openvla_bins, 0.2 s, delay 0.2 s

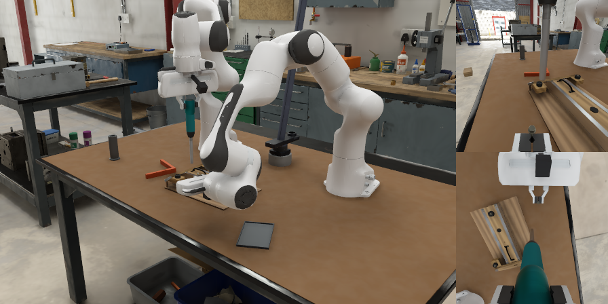R -124 -155 1455, 3 95 30, -86 18 -48, 34. L -92 85 1451, -50 -13 86, 86 -18 47, 2. Camera 686, -1 -95 -33

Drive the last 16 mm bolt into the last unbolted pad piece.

130 130 120 128 128 128 1 128 128 128 128 128 128 1
